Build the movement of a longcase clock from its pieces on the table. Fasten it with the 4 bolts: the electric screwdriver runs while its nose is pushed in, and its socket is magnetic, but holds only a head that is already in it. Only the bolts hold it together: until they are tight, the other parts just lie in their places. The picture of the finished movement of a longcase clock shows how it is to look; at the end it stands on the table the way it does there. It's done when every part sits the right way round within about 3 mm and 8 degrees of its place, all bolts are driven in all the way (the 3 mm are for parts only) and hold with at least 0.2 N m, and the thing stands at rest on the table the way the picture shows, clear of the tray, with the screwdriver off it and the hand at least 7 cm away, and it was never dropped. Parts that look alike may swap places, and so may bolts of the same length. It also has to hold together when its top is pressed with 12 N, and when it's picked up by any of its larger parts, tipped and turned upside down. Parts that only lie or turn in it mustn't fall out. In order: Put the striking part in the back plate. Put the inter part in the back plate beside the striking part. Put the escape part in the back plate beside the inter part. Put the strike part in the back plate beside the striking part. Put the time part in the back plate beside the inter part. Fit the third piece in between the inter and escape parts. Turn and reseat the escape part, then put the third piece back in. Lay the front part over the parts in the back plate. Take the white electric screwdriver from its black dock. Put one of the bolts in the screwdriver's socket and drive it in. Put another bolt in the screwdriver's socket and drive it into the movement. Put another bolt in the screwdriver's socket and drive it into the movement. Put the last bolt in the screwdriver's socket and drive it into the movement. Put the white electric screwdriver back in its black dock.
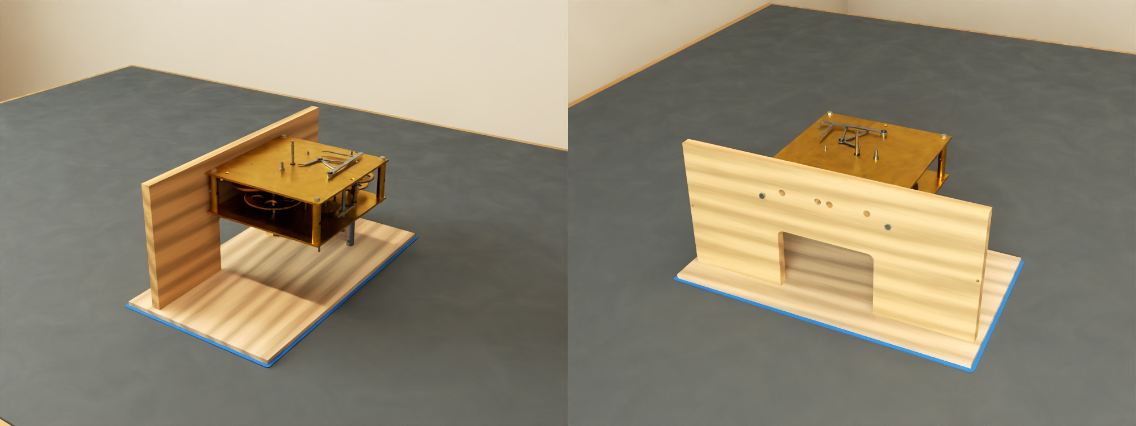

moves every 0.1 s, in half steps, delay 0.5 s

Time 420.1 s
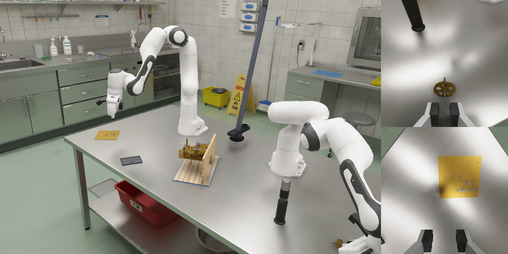C523 R384675702488599508504492600031e475553734 L649704471462563568587500549014e644623538

R487558510
R492536502
R498516501
hold
R500500500
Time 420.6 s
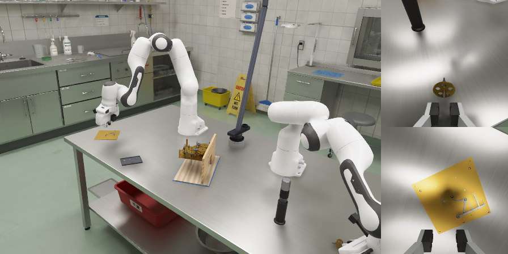C523 R371696710486599508540498592031e453565735 L649704471462563568587500549014e644623538

hold
hold
hold
hold
hold
